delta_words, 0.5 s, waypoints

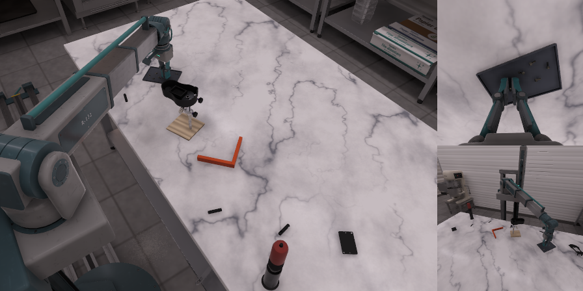R -228 949 1211, 0 100 0, -83 0 56, 6. Base. Camera 972, 0 76 65, 100 0 0

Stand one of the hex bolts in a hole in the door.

R right 165 up 29 near 70 tipnear 7 ccw 5 tipright 10 close 6 B500500500
